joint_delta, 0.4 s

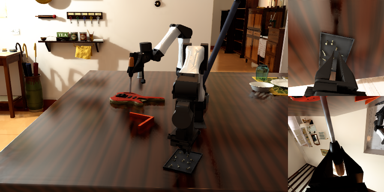R joints 31 0 137 -42 58 -4, 398 7 930, 44 89 -7, -90 44 -3, 29. L joints -76 39 74 69 90 -10, 144 675 791, 0 -3 -100, -91 41 -1, 12. Camera 263 1599 1262, 4 -96 -28, -100 -4 1

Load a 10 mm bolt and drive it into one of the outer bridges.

R500500500500500500490 L502503514482500503501
